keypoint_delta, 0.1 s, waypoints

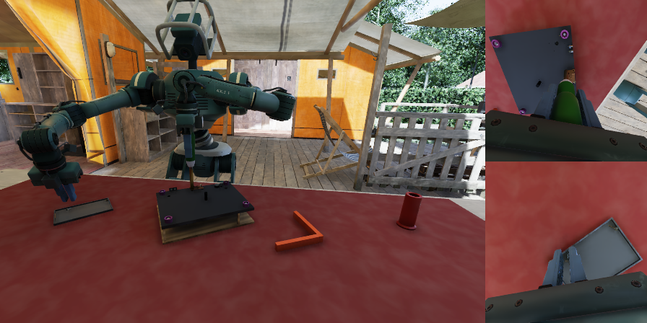R -545 328 642, -8 94 32, 97 0 25, 12. L -164 185 684, 1 100 1, -6 -1 100, 34. Base. Camera 370, 1 30 95, 100 -2 0

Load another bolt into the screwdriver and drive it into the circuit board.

R500500499501500501501500501 L500503500503501465499501533 B500499500
